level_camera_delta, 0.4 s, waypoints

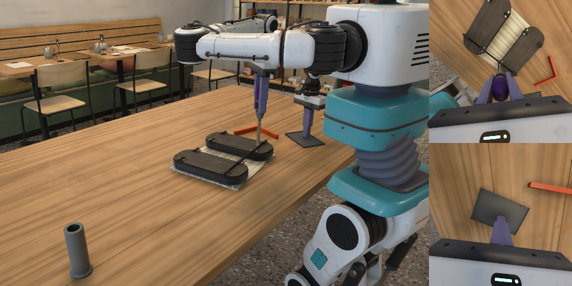R 376 543 1340, 0 100 0, -56 0 83, 0. L 150 360 1118, -1 100 0, -24 0 97, 32. Base. Camera 565, 0 40 92, 100 0 0

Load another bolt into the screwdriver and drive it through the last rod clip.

R504492501500500500501 L500499500500501500468 B500500500
